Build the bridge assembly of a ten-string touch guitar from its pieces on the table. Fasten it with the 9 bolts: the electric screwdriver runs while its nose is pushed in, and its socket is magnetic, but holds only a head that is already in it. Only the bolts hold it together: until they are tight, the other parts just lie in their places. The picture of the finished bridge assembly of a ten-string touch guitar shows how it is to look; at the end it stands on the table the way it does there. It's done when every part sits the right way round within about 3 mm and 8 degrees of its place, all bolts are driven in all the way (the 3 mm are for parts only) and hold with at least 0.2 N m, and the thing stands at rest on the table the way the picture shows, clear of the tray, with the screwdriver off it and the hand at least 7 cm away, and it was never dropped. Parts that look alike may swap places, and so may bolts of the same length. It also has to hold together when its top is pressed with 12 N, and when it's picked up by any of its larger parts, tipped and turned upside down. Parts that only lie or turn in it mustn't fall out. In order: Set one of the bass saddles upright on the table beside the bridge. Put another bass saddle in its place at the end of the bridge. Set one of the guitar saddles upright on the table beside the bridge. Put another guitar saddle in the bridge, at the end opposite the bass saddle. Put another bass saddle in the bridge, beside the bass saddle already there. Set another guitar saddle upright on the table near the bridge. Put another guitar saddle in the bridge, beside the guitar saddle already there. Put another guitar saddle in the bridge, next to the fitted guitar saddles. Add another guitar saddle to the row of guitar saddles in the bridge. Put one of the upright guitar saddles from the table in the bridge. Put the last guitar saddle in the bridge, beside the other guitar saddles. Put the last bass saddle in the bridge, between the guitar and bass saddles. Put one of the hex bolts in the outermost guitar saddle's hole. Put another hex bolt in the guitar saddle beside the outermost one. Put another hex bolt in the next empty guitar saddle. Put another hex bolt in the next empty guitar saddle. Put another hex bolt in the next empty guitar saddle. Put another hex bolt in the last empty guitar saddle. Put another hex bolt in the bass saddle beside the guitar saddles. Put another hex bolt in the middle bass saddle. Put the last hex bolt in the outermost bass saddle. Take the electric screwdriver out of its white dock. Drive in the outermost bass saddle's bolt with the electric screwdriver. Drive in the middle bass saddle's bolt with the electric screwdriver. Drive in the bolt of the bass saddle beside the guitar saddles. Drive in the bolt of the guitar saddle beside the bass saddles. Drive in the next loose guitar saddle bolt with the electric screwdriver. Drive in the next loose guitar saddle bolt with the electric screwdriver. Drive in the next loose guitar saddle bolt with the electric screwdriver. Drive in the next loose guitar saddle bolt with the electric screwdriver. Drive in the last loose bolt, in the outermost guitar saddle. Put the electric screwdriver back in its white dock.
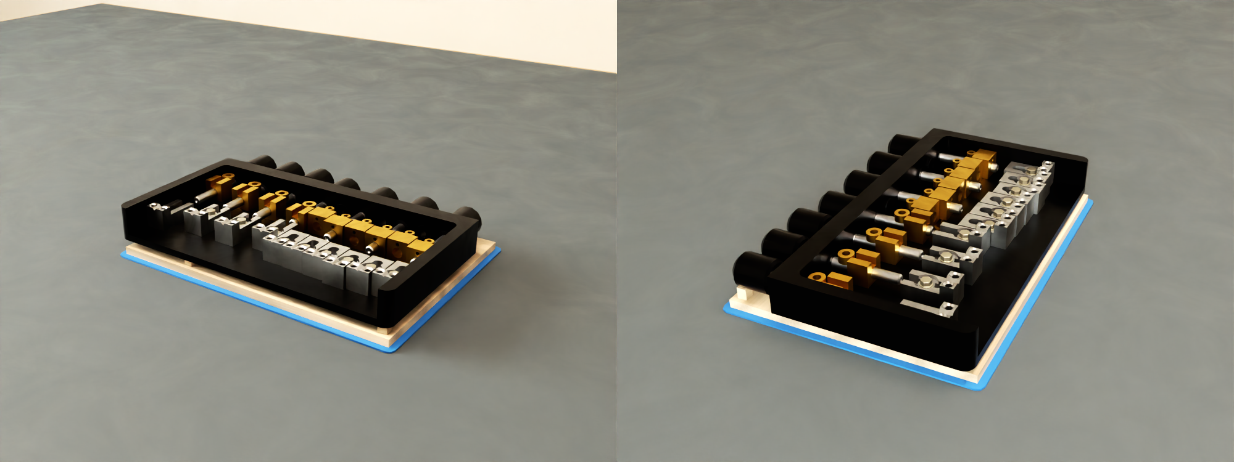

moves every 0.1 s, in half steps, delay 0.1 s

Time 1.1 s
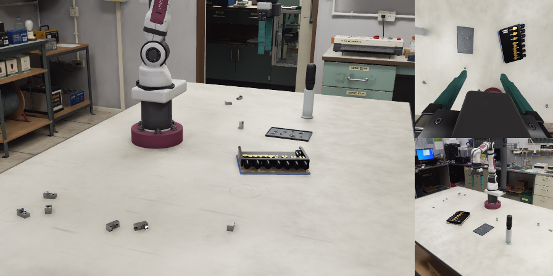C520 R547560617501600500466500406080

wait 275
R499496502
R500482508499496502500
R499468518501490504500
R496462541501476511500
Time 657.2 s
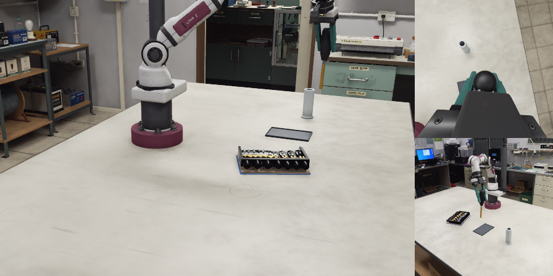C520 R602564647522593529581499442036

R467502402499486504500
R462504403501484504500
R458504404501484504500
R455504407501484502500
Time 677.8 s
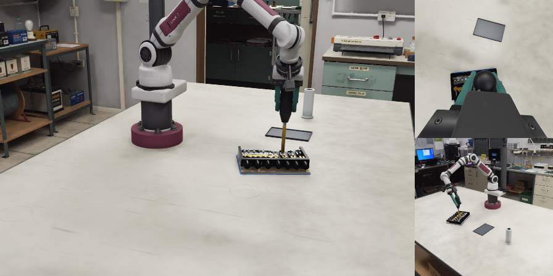C520 R560596581508588547598501482036

hold
hold
hold
hold
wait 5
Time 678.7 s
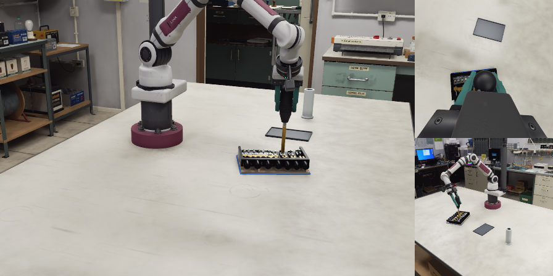C520 R560596581508588547598500482036

hold
R500504500
R500506500
hold
hold
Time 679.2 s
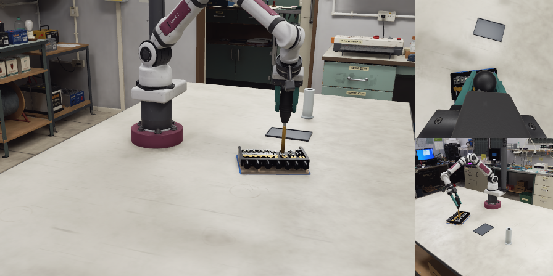C520 R560596581508588547598501482036

hold
R500506500
hold
hold
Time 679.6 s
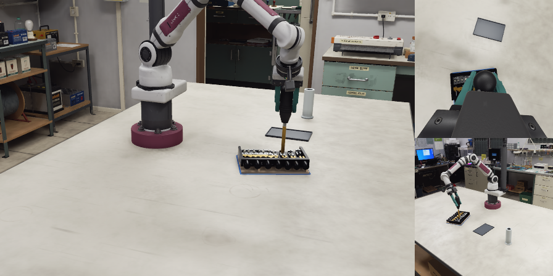C520 R560597581508588547598501482036

R498506499
hold
hold
R501506498
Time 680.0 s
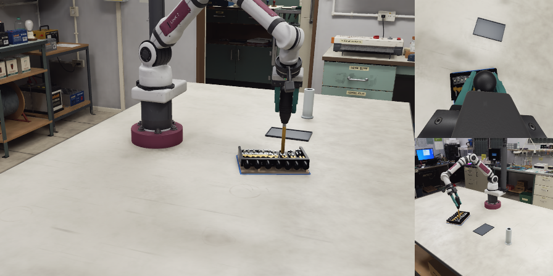C520 R559597581508588547598500482036

hold
R500506500
hold
R500506500
